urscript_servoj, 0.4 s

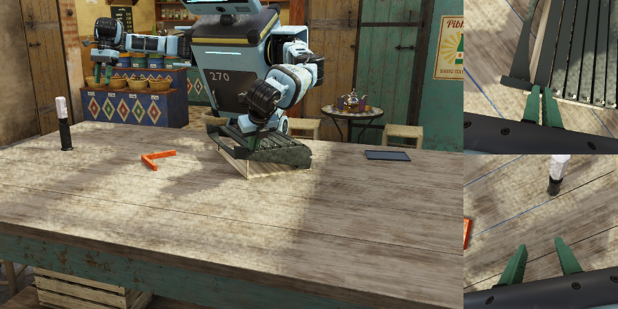R joints 128 72 -83 115 89 -92 43, 485 -371 255, 26 0 -97, 0 -100 0, 44. L joints 111 39 -88 47 113 -105 -118, 564 351 115, -40 -36 -84, -77 63 10, 6. Torso joints 388. Base. Camera 1664 927 498, -82 -48 -32, -51 86 -1
servoj([2.2264, 1.2495, -1.4568, 2.0052, 1.5506, -1.6018, 0.7510]) # right
rq_move(152) # right
servoj([1.9356, 0.6860, -1.5429, 0.8265, 1.9777, -1.8262, -2.0568]) # left
rq_move(241) # left
set_torso([0.388])
set_base([0.000, 0.000, 0.0000])

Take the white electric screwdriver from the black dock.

servoj([1.9374, 0.6837, -1.5421, 0.8214, 1.9769, -1.8294, -2.0584]) # left
rq_move(206) # left
set_base([0.000, 0.000, 0.0005])
